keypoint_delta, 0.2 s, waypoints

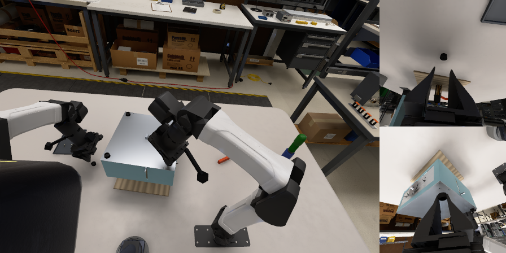R -1 508 341, -33 91 25, -59 1 -81, 18. L -331 681 453, 43 90 -3, 5 1 100, 34. Camera 1497, 9 71 70, 99 -12 0

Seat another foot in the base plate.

R498502500497500496503500504 L500500500499501501500501501
